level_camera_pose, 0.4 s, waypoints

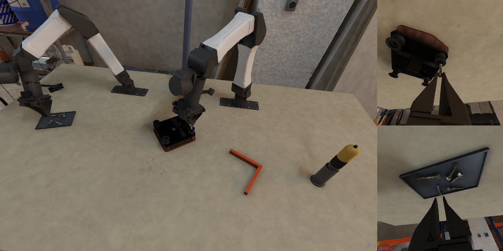R -624 572 602, 4 87 -50, 100 0 7, 13. L 20 518 508, -23 95 -21, 68 -1 -74, 10. Camera 618, 1 73 69, 100 -1 0
R344643400504587450600500507013 L505630377477595479568499426010

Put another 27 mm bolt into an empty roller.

R344643401503587450600500508013 L505630377478595479568499426000
